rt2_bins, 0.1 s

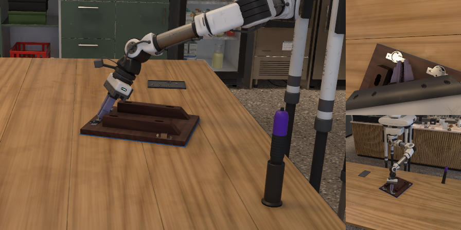R 845 194 35, 47 8 -88, 20 -98 2, 6. Base. Camera 887 1872 591, -14 -94 -31, -99 14 5

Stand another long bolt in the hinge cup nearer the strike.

0 128 128 128 128 128 128 206 128 128 128
